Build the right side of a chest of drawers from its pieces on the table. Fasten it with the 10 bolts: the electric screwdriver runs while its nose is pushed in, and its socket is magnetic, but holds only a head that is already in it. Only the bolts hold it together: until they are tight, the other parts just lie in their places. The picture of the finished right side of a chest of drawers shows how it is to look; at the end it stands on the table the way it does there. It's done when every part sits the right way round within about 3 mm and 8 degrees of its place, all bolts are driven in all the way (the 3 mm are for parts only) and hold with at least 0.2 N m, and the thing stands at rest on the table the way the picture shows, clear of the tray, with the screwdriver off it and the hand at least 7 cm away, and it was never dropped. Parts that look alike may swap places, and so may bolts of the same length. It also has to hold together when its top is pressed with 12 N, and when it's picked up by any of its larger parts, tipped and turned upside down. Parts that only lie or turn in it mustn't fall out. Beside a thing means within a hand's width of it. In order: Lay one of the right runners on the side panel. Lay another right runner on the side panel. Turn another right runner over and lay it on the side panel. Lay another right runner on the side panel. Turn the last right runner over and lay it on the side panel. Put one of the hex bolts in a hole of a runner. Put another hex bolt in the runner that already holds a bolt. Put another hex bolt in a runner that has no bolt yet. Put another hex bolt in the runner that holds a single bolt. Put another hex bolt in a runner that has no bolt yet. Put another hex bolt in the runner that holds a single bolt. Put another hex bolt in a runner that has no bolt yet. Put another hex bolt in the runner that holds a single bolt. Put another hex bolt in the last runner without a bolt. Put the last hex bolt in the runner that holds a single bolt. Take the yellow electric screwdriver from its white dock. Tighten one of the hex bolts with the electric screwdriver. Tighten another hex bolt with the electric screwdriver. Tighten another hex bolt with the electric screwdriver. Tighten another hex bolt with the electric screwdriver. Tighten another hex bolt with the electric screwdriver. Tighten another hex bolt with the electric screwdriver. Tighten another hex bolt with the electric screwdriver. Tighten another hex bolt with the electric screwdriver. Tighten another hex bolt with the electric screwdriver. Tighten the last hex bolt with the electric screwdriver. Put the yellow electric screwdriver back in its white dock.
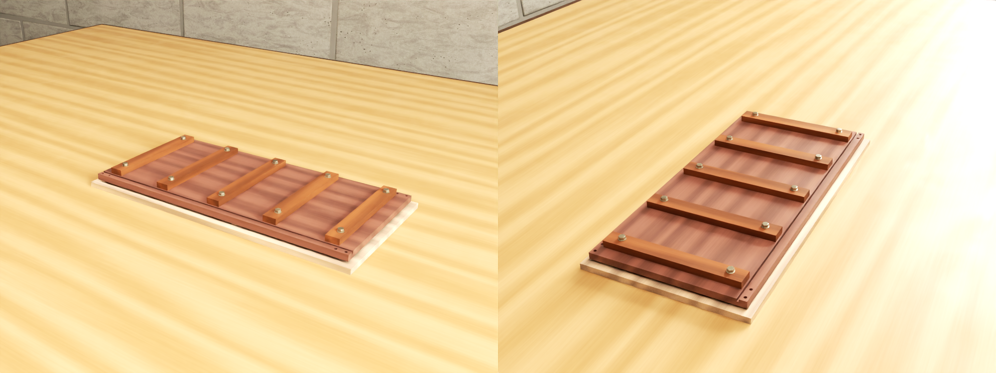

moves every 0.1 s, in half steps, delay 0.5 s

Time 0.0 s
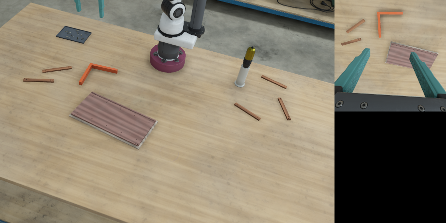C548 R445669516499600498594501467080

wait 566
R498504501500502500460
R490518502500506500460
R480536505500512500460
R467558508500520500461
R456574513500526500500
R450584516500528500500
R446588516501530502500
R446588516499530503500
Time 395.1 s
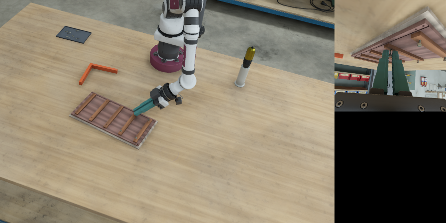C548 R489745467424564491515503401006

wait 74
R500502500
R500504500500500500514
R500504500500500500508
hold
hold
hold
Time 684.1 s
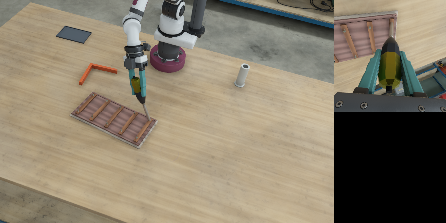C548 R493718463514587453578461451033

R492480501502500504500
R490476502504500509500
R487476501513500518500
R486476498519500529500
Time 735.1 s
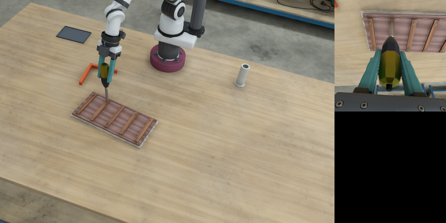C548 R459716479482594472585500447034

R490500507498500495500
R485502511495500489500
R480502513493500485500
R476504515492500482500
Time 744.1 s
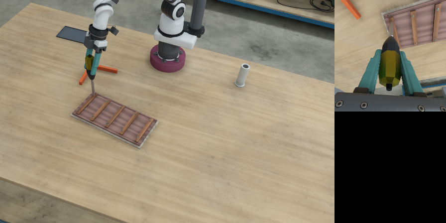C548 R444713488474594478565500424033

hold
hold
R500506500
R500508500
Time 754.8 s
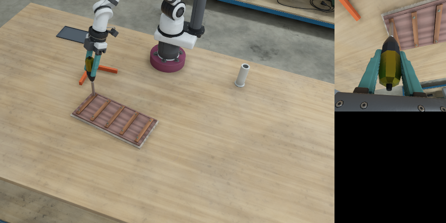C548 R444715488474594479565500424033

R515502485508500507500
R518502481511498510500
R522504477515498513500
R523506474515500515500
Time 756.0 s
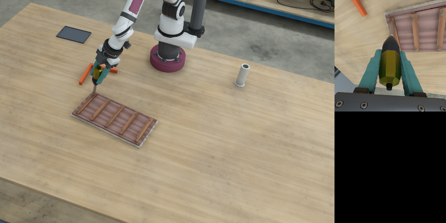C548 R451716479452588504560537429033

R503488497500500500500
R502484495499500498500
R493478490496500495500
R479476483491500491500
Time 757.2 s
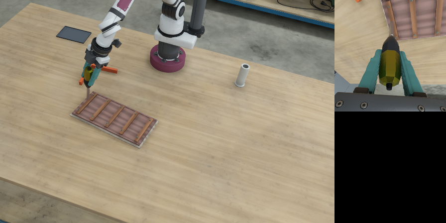C548 R440710470466594491564516425033

hold
hold
hold
hold
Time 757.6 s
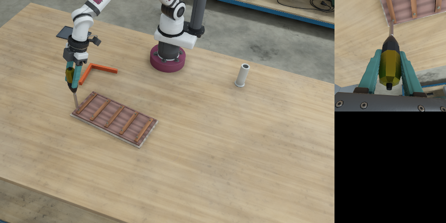C548 R430710464475594479565500424033

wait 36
R503500501
R509504505
R513508505
R511508504
R505510502
R502510499
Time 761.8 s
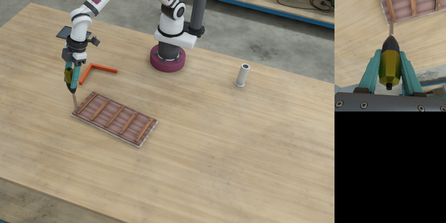C548 R430710465475594479565500424033

R500510500
R500512500
R500512500
R501508502500500500500
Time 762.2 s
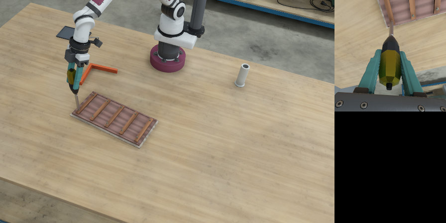C548 R432712465475594479565500424033

hold
R502508499
hold
R500508500
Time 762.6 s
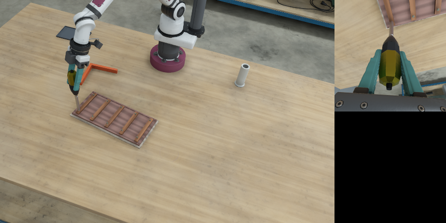C548 R432714465474594479565500424033

R500508500
hold
R500510500
hold
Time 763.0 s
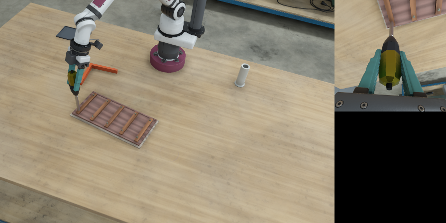C548 R432714465474594479565501424033

hold
hold
hold
R500510500
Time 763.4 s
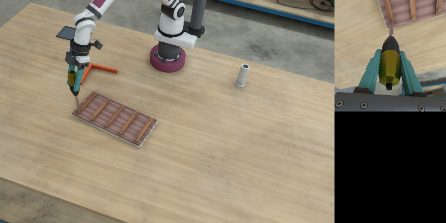C548 R432714465474594478565500424033

hold
hold
hold
hold
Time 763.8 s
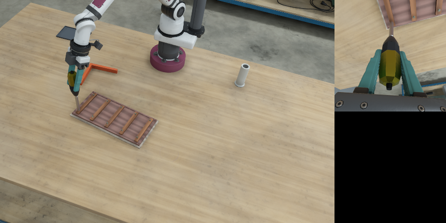C548 R432714465474594478565500424033

R500510500
hold
hold
hold
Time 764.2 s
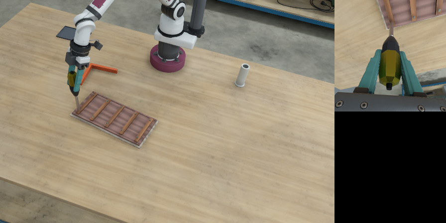C548 R432715465474594478565500424033

hold
hold
hold
R500510500
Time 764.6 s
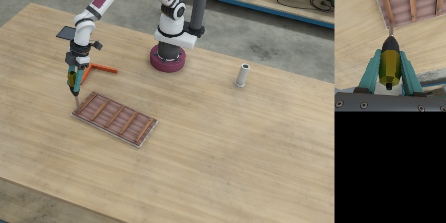C548 R432715465474594478565500424033

hold
hold
hold
hold
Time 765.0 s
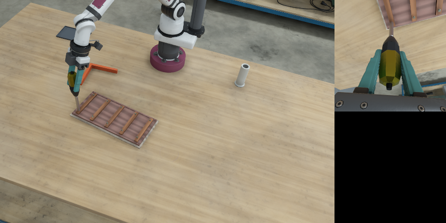C548 R432715465474594478565500424033

hold
R501510502
hold
hold
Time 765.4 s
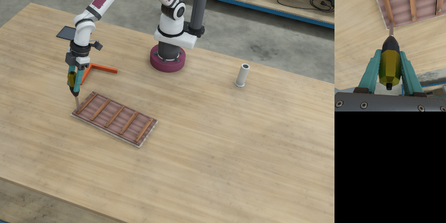C548 R432715465475594478565500424033

hold
R500510500
hold
hold
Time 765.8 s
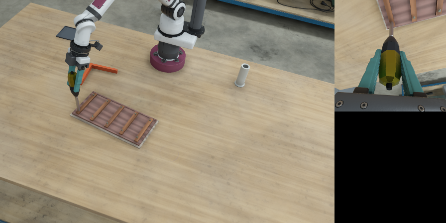C548 R432715465474594478565500424033

hold
hold
hold
R500510500
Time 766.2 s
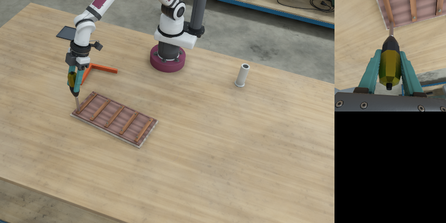C548 R432715465474594478565500424033

hold
hold
hold
hold
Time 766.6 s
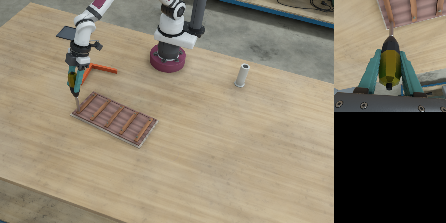C548 R432715465474594478565500424033

hold
hold
R500508500
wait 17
R500506500
R500502500
R500500500
R500498500
R503500497501500502500
R507502490504500505500
R512502484508500507500
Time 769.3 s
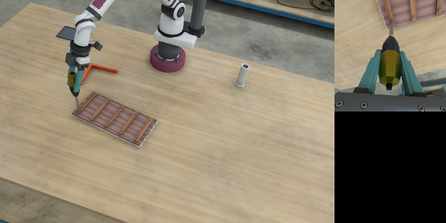C548 R432715465475594478565500424033

R515504480511500510500
R521506478513500514500
R522508475515498515500
R523508474516498517500
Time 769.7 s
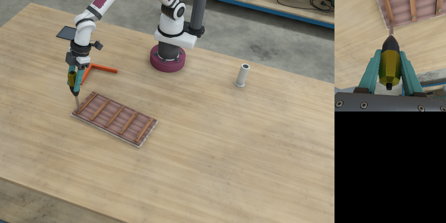C548 R432714465473594480565503424033

R522510475516498517500
R519508478513498514500
R516508482512500512500
R512506488509500509500
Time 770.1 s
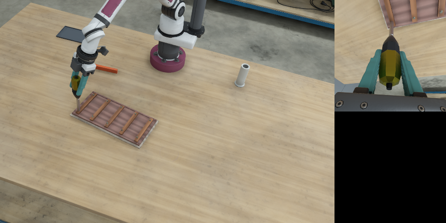C548 R436715461462592492564520425033

R507504492505498506500
R505500496
R505496496500500500500
R505490496
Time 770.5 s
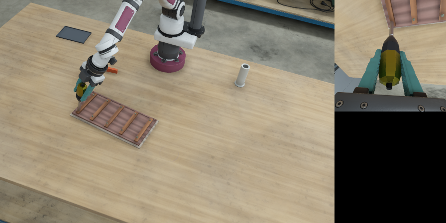C548 R440716457452587504560537429033

R505486496
R505480498497500497500
R507474497493500494500
R507474501485500485500
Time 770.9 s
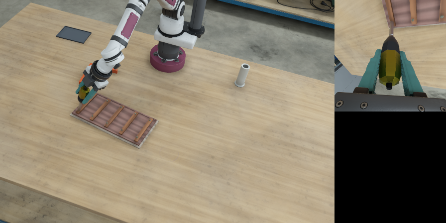C548 R441716455449586506560540430033

R508478507477500478500
R508480512471500474500
R508484514470500472500
R508492512476500476500
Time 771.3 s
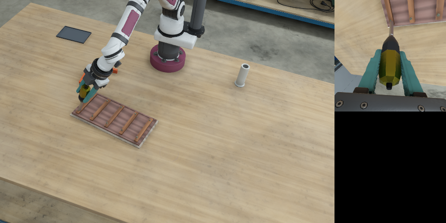C548 R442713455451587504561537429033

R505500511484500483500
R502502505490500493500
hold
hold
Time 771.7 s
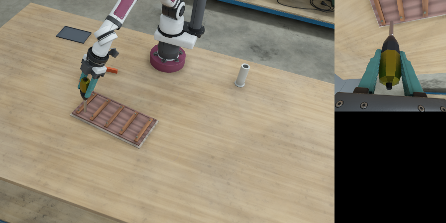C548 R444709456467593486565511425033

hold
hold
hold
hold
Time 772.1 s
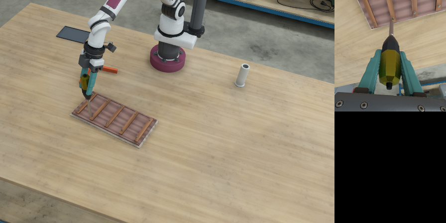C548 R445710458474594478565500424033

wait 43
R505502502
R511504504
R511504504
R505504502
R503504501
R500504500
R500504500
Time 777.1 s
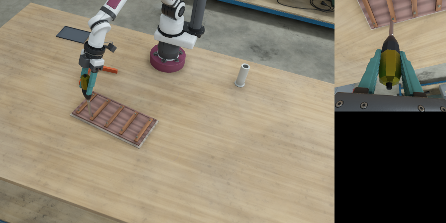C548 R446710458474594478565500424033

R500506500
R500506500
R500506500
R501508502
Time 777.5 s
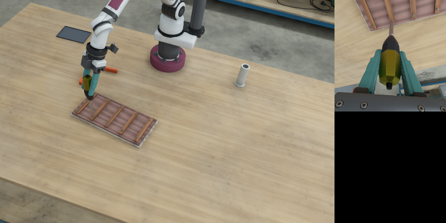C548 R447711458474594478565500424033

hold
R500506500
R500506500
R500506500
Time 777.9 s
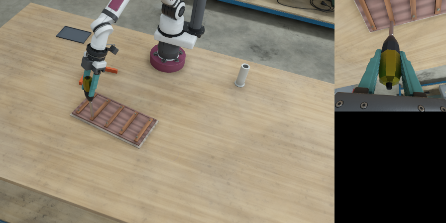C548 R447712458474594478565500424033

hold
R500506500
hold
R500506500
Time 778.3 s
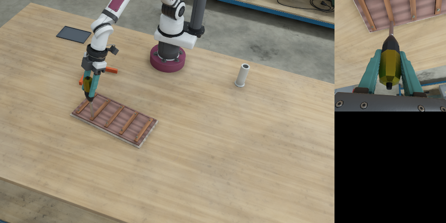C548 R447713458474594478565500424033

R501508502
hold
hold
R500506500
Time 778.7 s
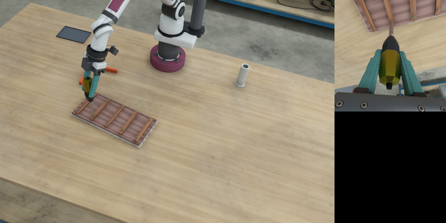C548 R447713458474594478565500424033

hold
hold
hold
R500508500
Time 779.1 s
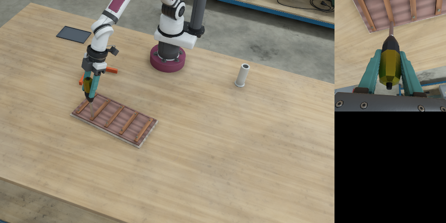C548 R447714458474594478565500424033

hold
hold
hold
hold
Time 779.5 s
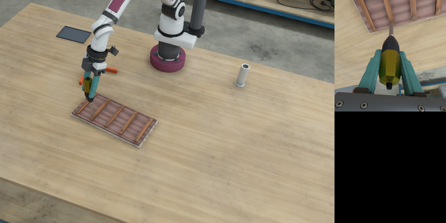C548 R447714458474594478565500424033

hold
R500508500
hold
hold
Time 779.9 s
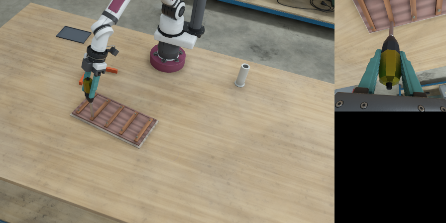C548 R447714458474594478565500424033

hold
hold
R501508502
hold
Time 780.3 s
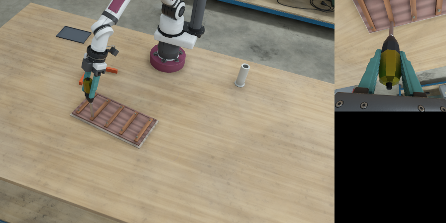C548 R447714458474594478565500424033

hold
hold
hold
R500508500
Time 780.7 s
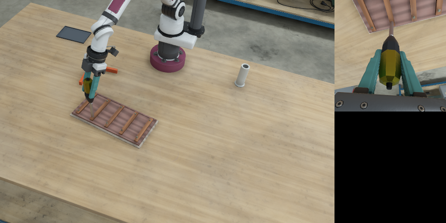C548 R447714458474594478565500424033

hold
hold
hold
R500508500
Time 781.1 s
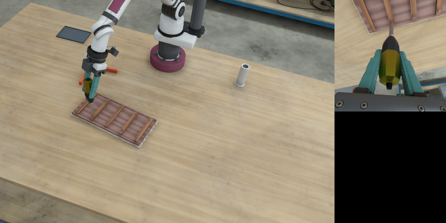C548 R447715458474594478566500424033

hold
hold
hold
R501508502
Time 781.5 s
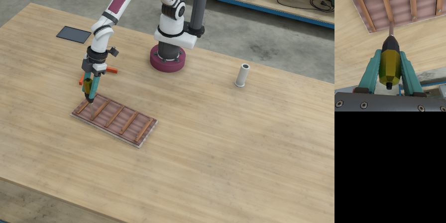C548 R447715458474594478566500424033

hold
hold
hold
R500508500
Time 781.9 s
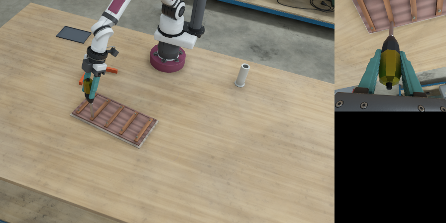C548 R447715458474594478566500424033

hold
hold
hold
hold
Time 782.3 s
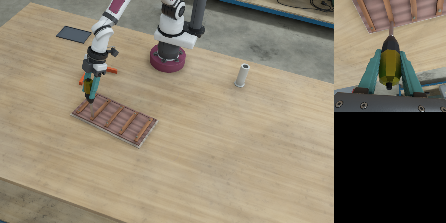C548 R447715458474594478566500424033

hold
hold
hold
hold
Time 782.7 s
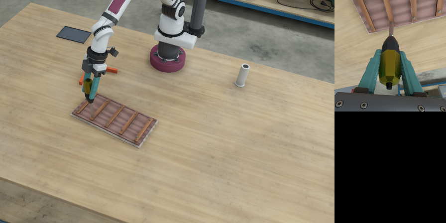C548 R447715458474594478566500425034

hold
hold
hold
hold
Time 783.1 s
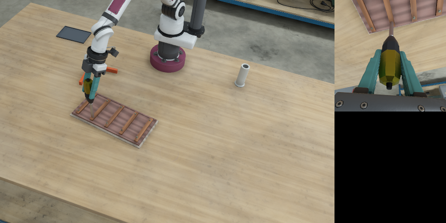C548 R447715458474594478566500425034

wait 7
R500504500
R500500500
R500498500
R500498500
R503500497503500501500
R509502491506500504500
R515502485509500509500
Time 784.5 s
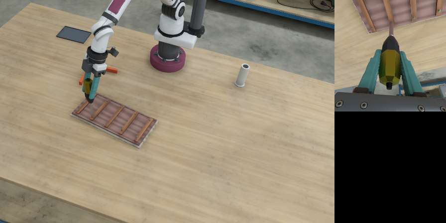C548 R447715458474594478566500424034

R518504481512500512500
R521504478515500513500
R522508475517500514500
R523506474518500516500
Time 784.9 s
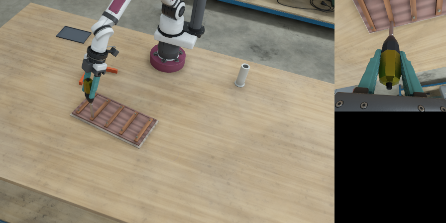C548 R447714457472594481565504424034

R522506477516498517500
R520510480514498516500
R515508485512500512500
R510506489508500507500
